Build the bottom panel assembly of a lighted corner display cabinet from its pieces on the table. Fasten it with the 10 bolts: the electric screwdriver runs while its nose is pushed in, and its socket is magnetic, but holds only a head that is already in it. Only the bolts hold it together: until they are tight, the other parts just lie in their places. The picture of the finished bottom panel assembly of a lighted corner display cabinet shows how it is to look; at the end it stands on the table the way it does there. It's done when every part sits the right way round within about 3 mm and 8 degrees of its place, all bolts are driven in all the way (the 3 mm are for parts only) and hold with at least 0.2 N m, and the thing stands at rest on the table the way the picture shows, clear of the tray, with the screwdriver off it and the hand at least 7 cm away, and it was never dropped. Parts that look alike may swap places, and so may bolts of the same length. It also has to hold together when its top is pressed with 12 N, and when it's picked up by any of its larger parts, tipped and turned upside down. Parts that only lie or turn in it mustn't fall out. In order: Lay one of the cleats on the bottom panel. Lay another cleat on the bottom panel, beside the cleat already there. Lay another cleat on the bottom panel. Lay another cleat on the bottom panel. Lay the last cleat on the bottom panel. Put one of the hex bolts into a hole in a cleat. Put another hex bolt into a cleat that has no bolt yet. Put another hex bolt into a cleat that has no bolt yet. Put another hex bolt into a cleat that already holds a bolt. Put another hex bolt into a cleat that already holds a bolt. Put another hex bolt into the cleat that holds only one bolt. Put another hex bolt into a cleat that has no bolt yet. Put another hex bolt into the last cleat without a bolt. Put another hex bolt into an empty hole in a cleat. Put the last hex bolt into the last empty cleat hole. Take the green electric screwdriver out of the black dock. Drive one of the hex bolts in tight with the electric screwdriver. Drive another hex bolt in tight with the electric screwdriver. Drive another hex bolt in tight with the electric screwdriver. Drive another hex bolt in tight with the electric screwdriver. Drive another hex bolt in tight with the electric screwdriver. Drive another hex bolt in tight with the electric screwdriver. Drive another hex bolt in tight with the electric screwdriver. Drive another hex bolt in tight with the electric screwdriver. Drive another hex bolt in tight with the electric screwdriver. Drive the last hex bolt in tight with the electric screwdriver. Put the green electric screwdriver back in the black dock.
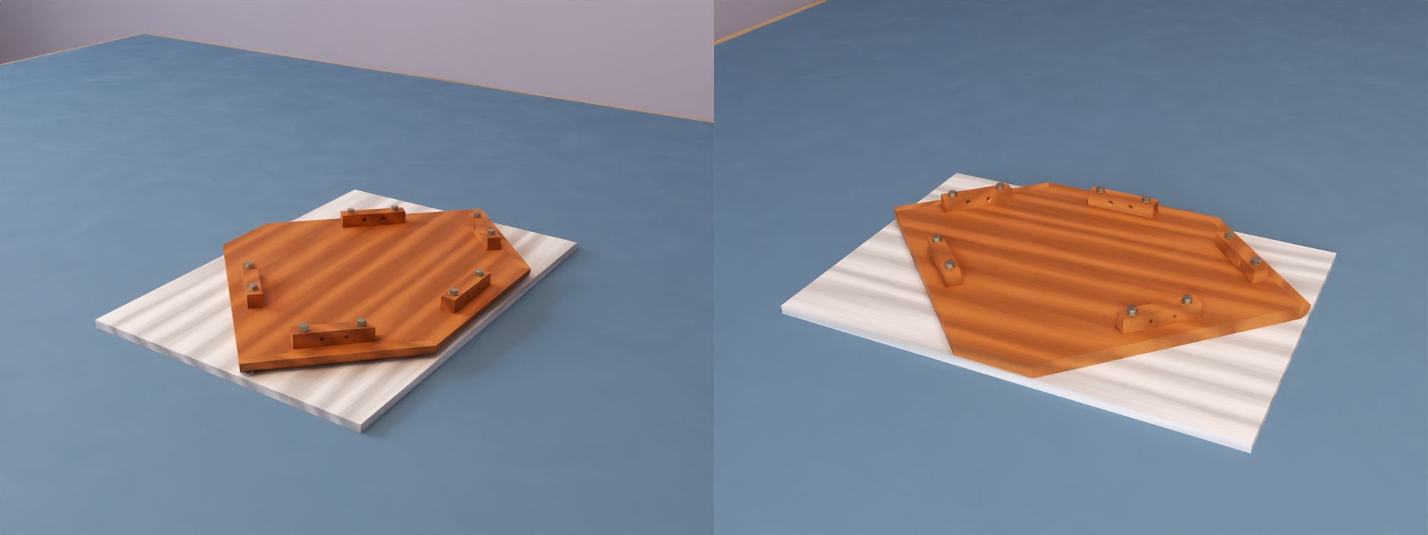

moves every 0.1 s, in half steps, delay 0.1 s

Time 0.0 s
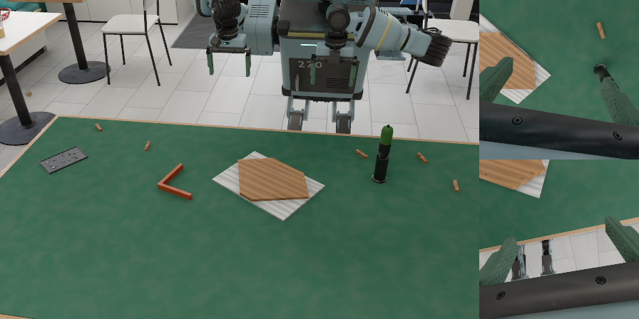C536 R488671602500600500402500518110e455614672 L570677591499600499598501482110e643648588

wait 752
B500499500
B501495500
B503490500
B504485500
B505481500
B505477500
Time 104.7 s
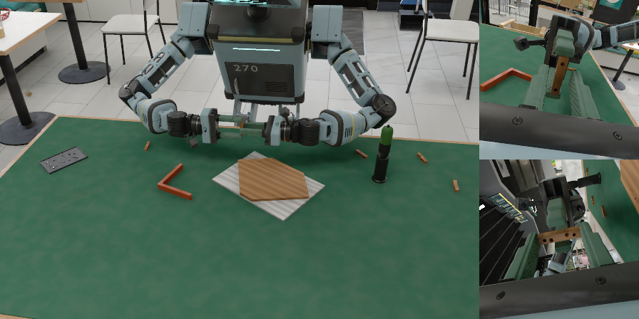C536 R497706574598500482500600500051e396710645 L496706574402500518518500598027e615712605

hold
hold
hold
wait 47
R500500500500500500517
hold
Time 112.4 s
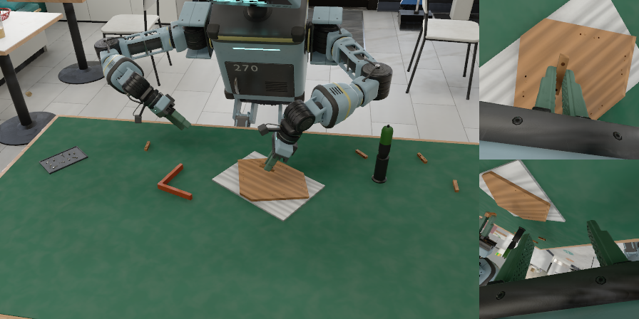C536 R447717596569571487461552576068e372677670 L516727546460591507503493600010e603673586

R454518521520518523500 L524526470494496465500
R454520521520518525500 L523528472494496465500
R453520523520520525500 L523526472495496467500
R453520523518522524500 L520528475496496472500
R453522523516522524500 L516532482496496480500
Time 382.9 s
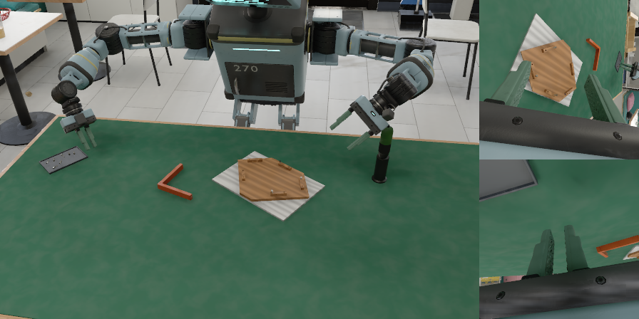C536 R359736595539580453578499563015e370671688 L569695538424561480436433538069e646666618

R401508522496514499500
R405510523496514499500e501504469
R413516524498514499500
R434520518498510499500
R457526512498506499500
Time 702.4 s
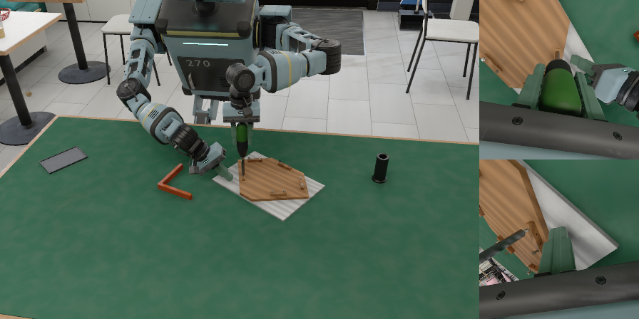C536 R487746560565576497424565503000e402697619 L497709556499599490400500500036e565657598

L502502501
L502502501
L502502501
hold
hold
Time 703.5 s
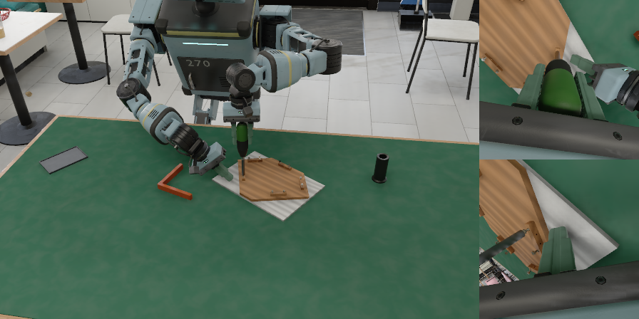C536 R487746560565576497424565503000e402697619 L497709556499599489400499500036e566657598

hold
hold
R499510502
hold
R499512502
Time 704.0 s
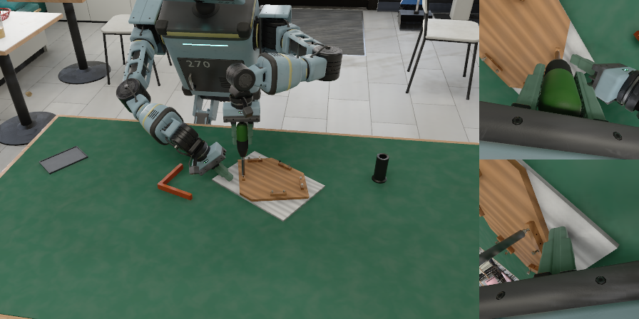C536 R487746560565576497424565503000e401697619 L497709556499599489400499500036e566662598

hold
hold
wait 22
L501498498
L501494498
L501488498
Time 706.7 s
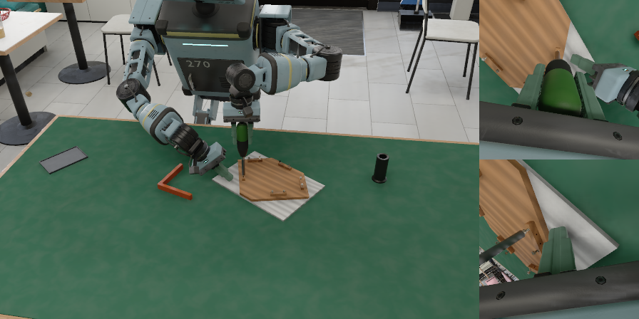C536 R487746560565576497424565503000e401697619 L497709556500599490400500500036e566662598

L499484498
L498484499
L498488499
hold
hold
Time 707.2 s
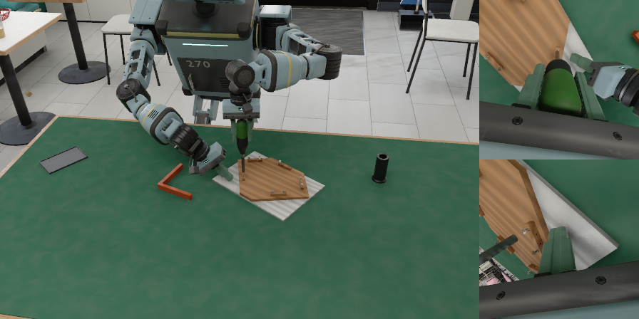C536 R487746560565576497424565503000e401697619 L497706556500599490400500500036e565661598

hold
hold
hold
hold
hold
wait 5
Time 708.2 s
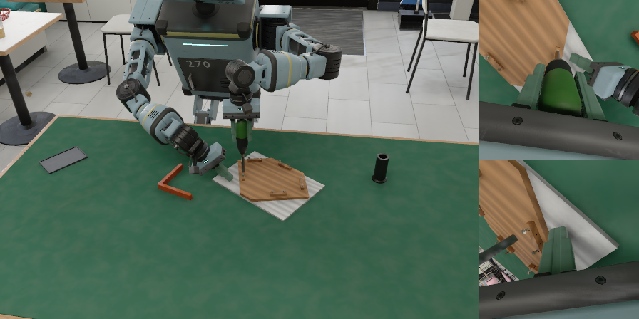C536 R487746560565576497424565503000e401697619 L497706556500599490400500500036e565661598

hold
hold
hold
hold
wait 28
L501500498500494500500
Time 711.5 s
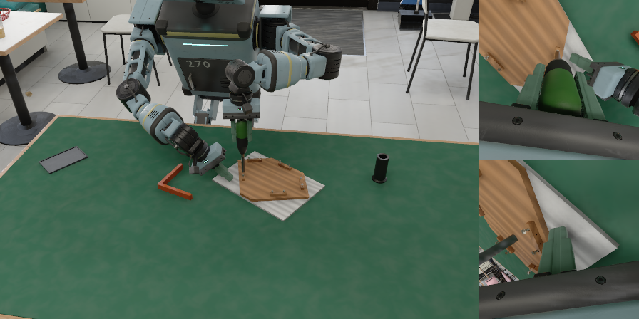C536 R487746560565576497424565503000e401697619 L497706556500599490400500500036e565661598

L501502498500484500500
L500504500502474501500
L500504500502470501500
L500504500500470500500
L502504499501468498500
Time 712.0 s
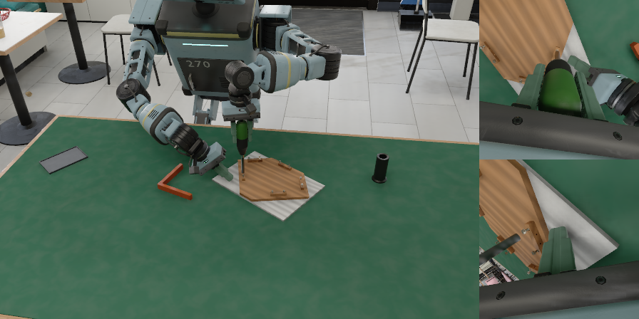C536 R487746560565576497424565503000e401697619 L497707556501600490401499483036e564661597

L502504499501468498500
L500504500500468500500
L500504500500474500500
L500504500500484500500
L501504498500490500500
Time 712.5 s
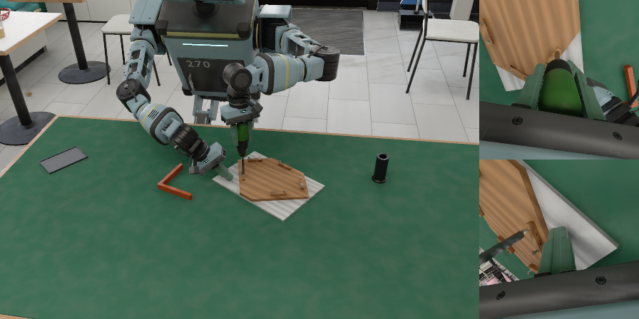C536 R487746560565576497424565503000e401697619 L497708556504600491410500456036e563662597

hold
L500502500
hold
hold
hold
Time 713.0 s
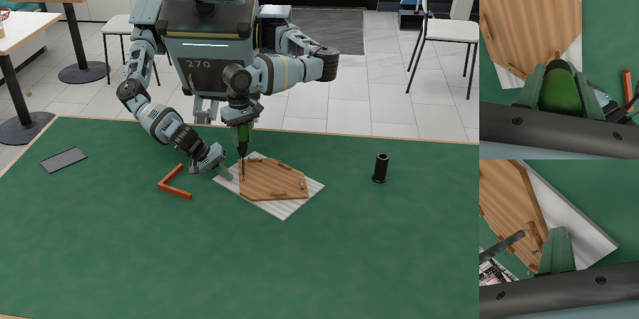C536 R487746560565576497424565503000e401697619 L497709556505599491412500452036e563662597

hold
hold
hold
hold
hold
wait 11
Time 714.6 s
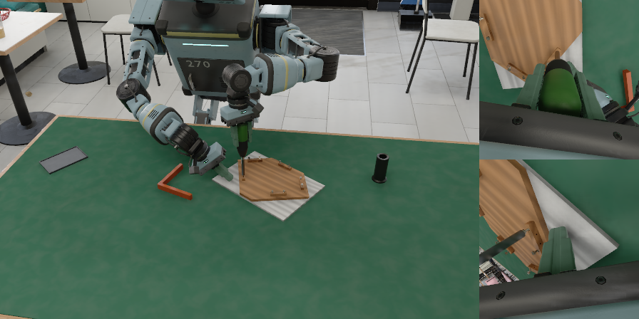C536 R487746560565576497424565503000e401697619 L497709556505599491412500452036e563662597

hold
hold
hold
hold
hold
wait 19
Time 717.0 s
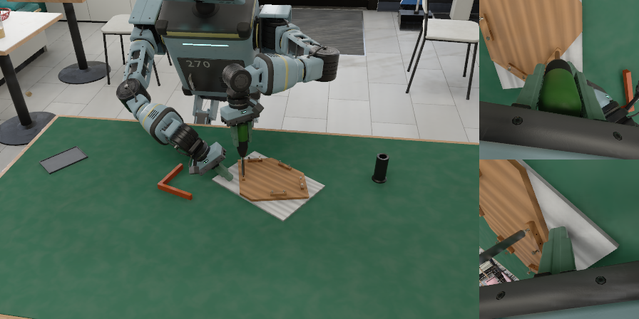C536 R487746560565576497424565503000e401697619 L497709556505599491412500452036e563662597

hold
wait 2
L499502496
hold
hold
L500502500
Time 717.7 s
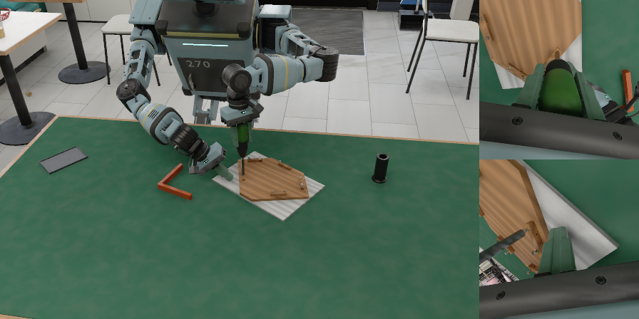C536 R487746560565576497424565503000e401697619 L497709556505600492412500452036e563662597

L499500502
L501502502
hold
L500500500
L500502500
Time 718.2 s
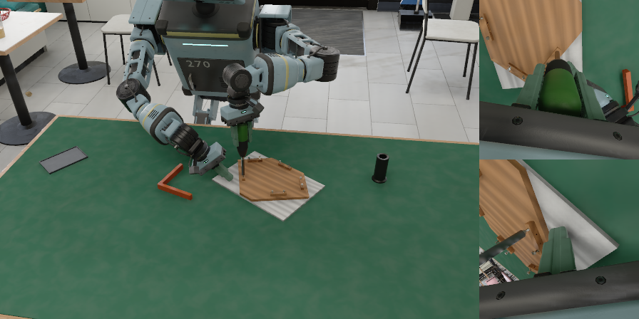C536 R487746560565576497424565503000e401697619 L497709556504599491412499452036e563662597

hold
L501502498
hold
L501502496
L501502498
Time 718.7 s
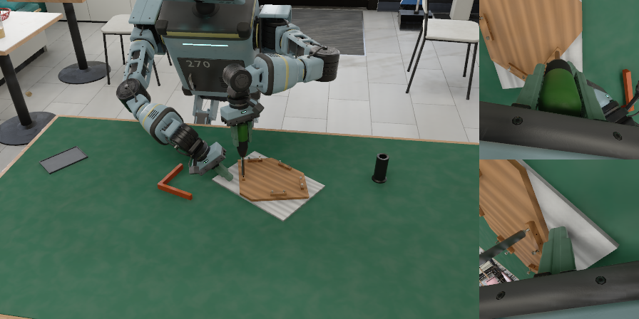C536 R487746560565576497424565503000e401697619 L497709556504600491412500452036e563662597

L500502500
hold
hold
hold
hold
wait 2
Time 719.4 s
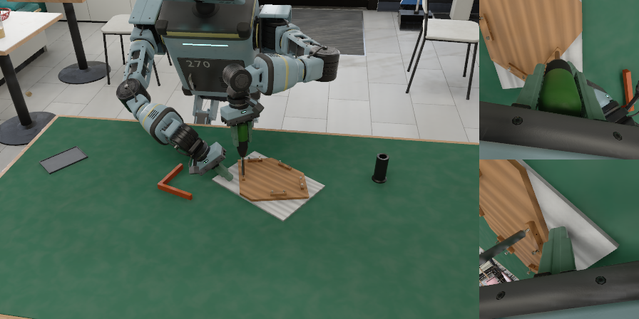C536 R487746560565576497424565503000e401697619 L497709556504599491412500452036e563662597

Le494556498
hold
L502502499500500500500
hold
hold
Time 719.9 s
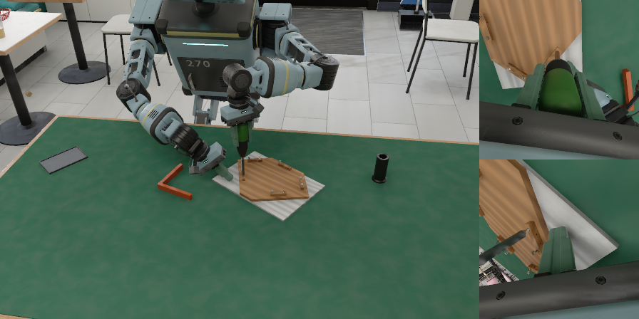C536 R487746560565576497424565503000e402697619 L497709556504600491412499452036e562669596

hold
hold
hold
hold
hold
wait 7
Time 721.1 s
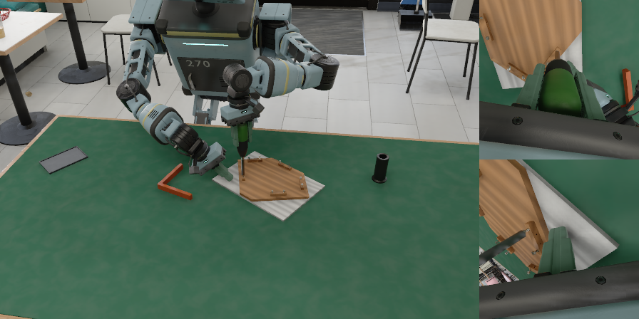C536 R487746560565576497424565503000e402697619 L497709556504600491412499452036e563669597

hold
hold
hold
hold
hold
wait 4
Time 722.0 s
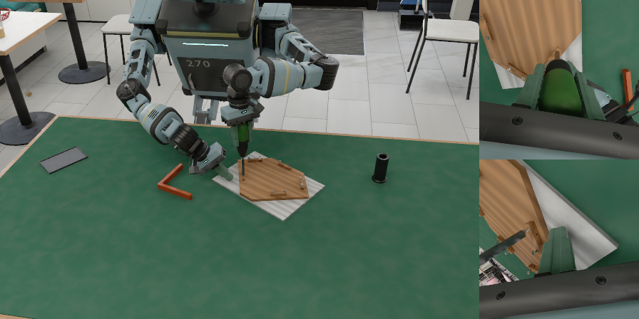C536 R487746560565576497424565503000e402697619 L497709556504600491412499452036e563669597

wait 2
L500500500
L500498500
L501492498
L499486498
L499484498
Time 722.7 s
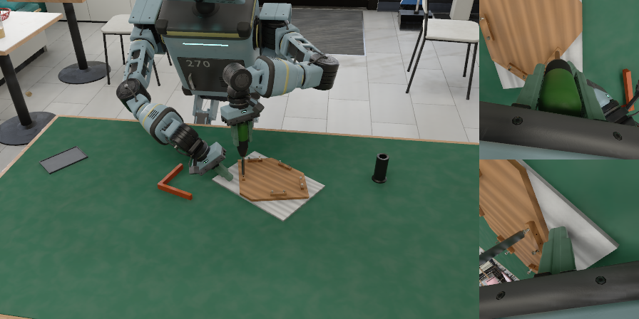C536 R487746560565576497424565503000e402697619 L498708556504599491412499452036e562669596

L499486498
hold
L501496498
hold
hold
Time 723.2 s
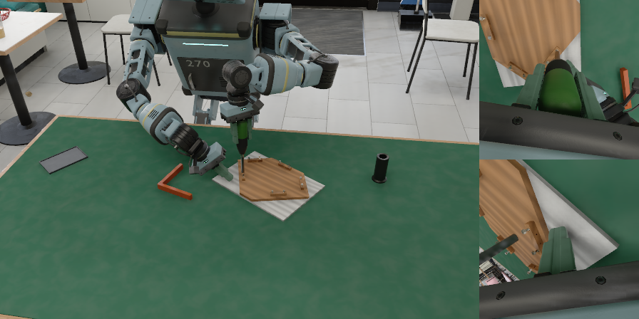C536 R487746560565576497424565503000e402697619 L497706556504599491412499452036e562668596

hold
hold
hold
hold
hold
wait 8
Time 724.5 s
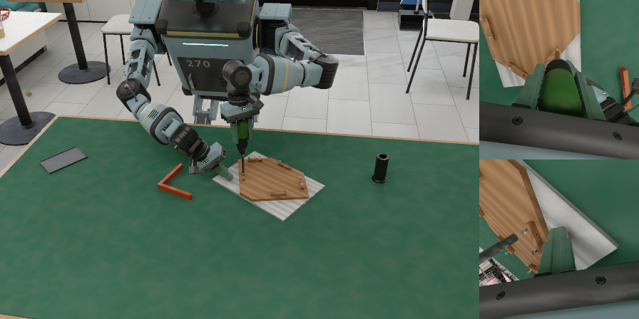C536 R487746560565576497424565503000e402697619 L497706556504599491412499452036e562668596

hold
hold
hold
hold
hold
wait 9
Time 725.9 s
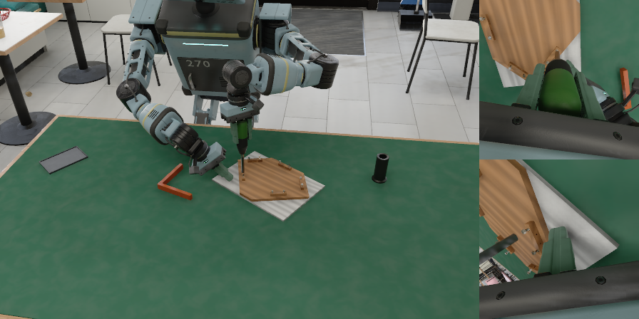C536 R487746560565576497424565503000e402697619 L497706556504599491412499452036e562668596

hold
hold
hold
hold
hold
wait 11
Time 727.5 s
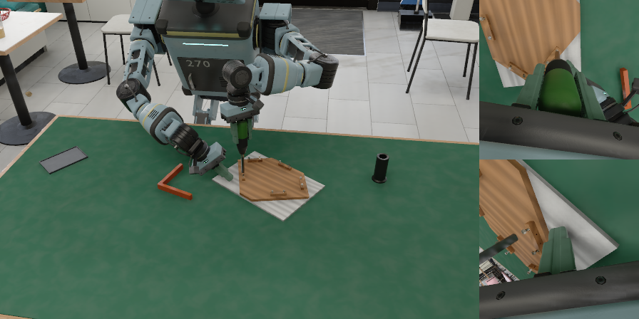C536 R487746560565576497424565503000e402697619 L497706556504599491412499452036e562668596

hold
hold
hold
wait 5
L501498498500504500500
L501500498500514500500
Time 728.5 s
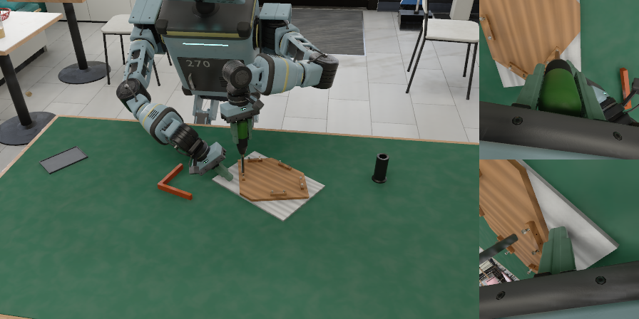C536 R487746560565576497424565503000e402697619 L497706556504599491412499453036e562668596

L501504498500524500500
L500506500500530500500
L500506500500532500500
L500506500500534500500
L500506500500532500500
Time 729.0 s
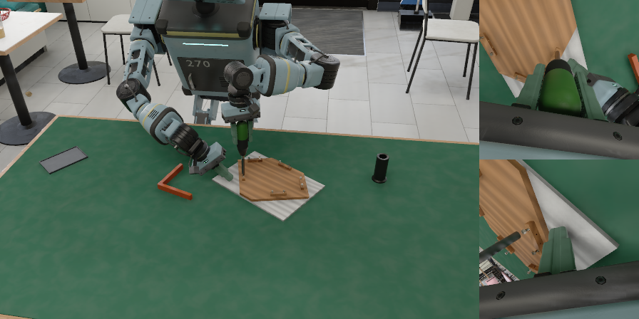C536 R487746560565576497424565503000e402697619 L497708556502599490403500476036e563669597

L500506500500522500500
L500504500500514500500
L501502498
hold
hold
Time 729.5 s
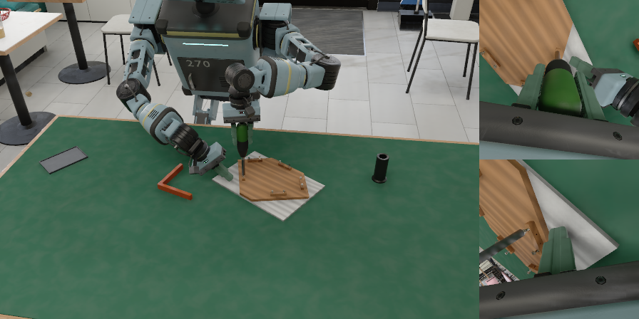C536 R487746560565576497424565503000e402697619 L497709556501599490400500492036e564669597

hold
hold
hold
hold
hold
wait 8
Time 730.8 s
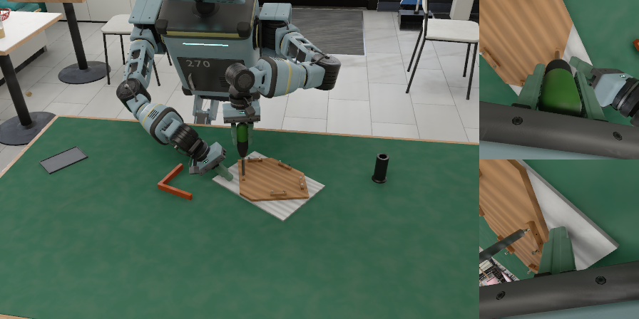C536 R487746560565576497424565503000e402697619 L497709556500599490400500491036e564669597

hold
hold
hold
hold
hold
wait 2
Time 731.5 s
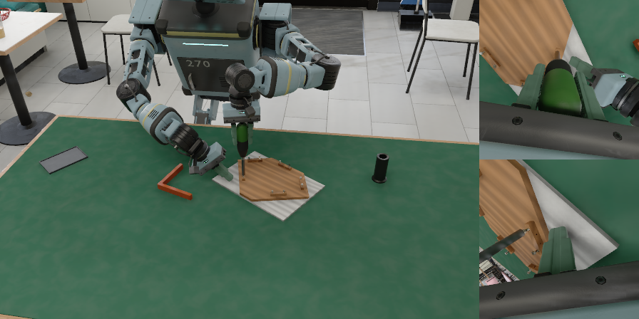C536 R487746560565576497424565503000e402697619 L497709556500599490400500491036e564669597

hold
hold
hold
hold
hold
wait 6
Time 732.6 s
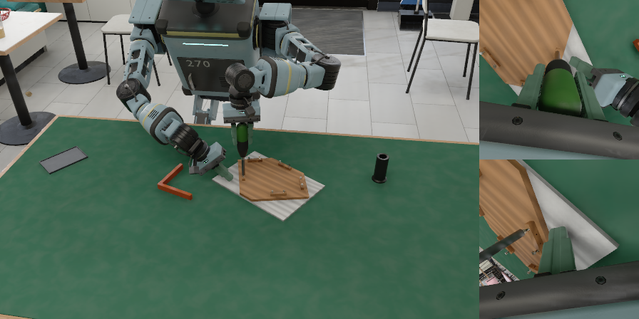C536 R487746560565576497424565503000e402697619 L497709556500599490400500491036e564669597

hold
hold
hold
hold
hold
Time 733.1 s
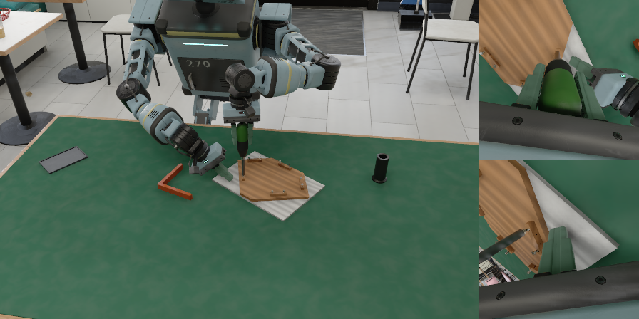C536 R487746560565576497424565503000e402697619 L497709556500599490400500491036e564669597

hold
hold
hold
hold
hold
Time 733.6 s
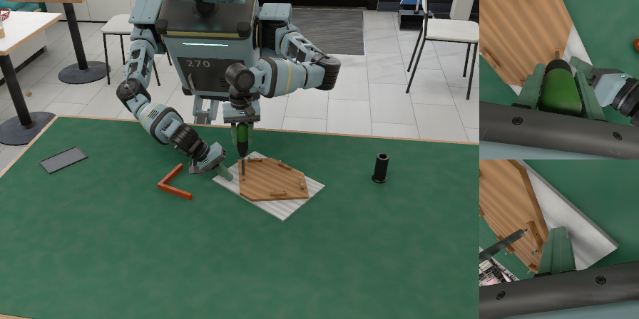C536 R487746560565576497424565503000e402697619 L497709556500599490400500491036e564669597

hold
hold
L502502499
hold
L502504501
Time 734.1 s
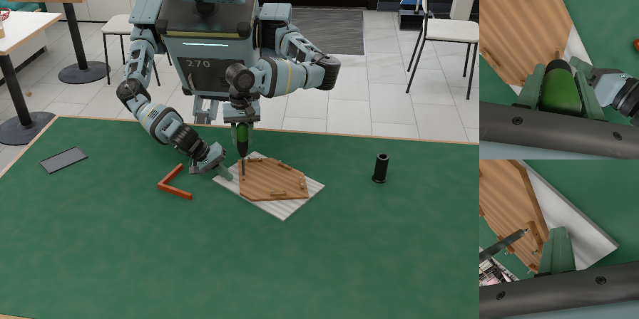C536 R487746560565576497424565503000e402697619 L497709556500599490400499491036e564670597

hold
L500502500
L500504500
hold
L503504497
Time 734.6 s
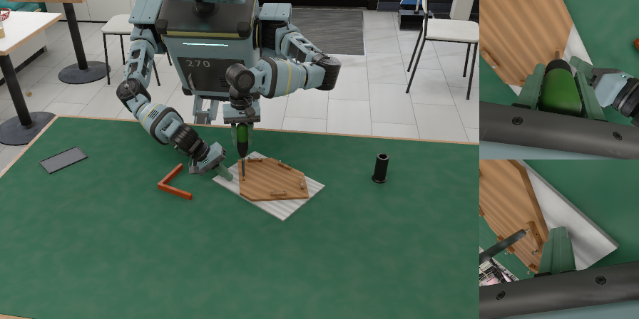C536 R487746560565576497424565503000e402697619 L497710556500599490400499491036e564670597

hold
hold
L501502498
hold
hold
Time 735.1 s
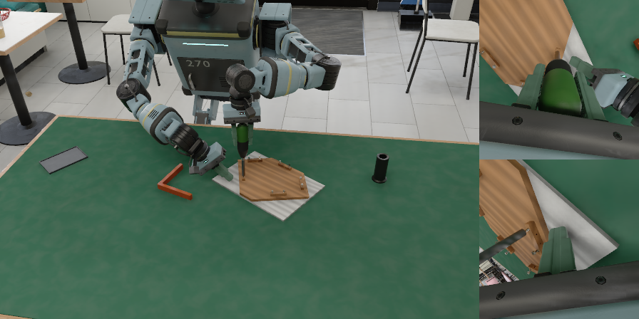C536 R487746560565576497424565503000e402697619 L497710556500599490400499491036e564670597

hold
hold
hold
hold
hold
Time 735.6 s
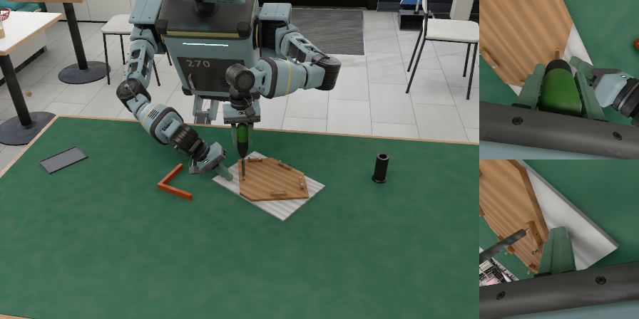C536 R487746560565576497424565503000e402697619 L497710556500599490400499491036e564670597

Le494530500
hold
hold
hold
hold
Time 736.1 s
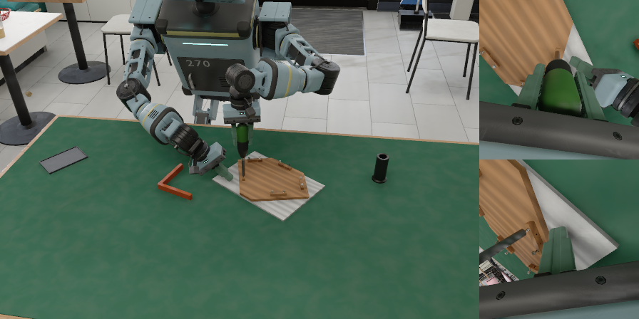C536 R487746560565576497424565503000e402697619 L497710556500599490400499491036e563674597

hold
hold
hold
hold
hold
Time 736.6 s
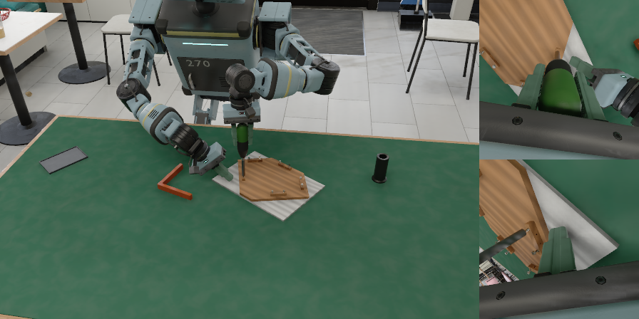C536 R487746560565576497424565503000e402697619 L497710556500599490400499491036e563674597

hold
hold
hold
hold
hold
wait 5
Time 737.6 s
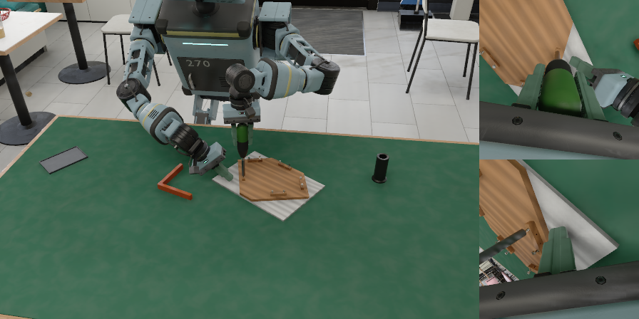C536 R487746560565576497424565503000e402697619 L497710556500599490400499491036e563674597

hold
hold
hold
hold
hold
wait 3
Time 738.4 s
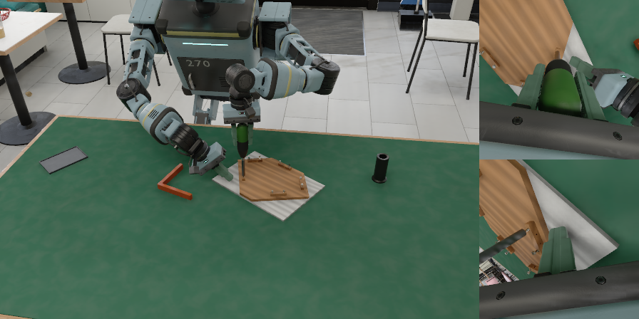C536 R487746560565576497424565503000e402697619 L497710556500599490400499491036e563674597

hold
hold
hold
hold
L500504500
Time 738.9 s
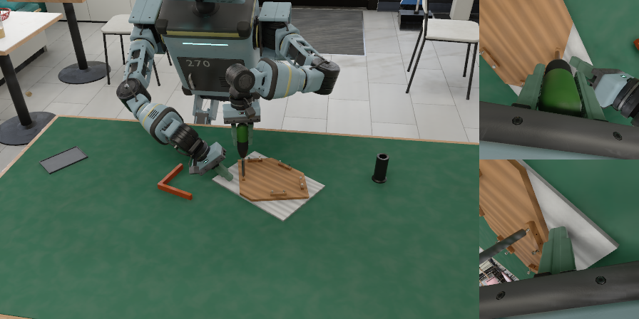C536 R487746560565576497424565503000e402697619 L497710556500599490400499491036e563674597

L500506500
L501508498
L501510498
L501510498
L501512498
